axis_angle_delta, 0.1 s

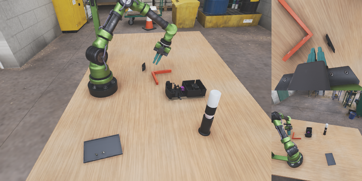R 318 204 65, -40 -2 -92, -88 29 38, 9. Camera 260 -793 579, -7 80 -60, 100 5 -5

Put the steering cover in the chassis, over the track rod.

position: -3.5 3.4 -0.9; rotation: 0.30 0.75 0.59 16.2; gripper: 1.0
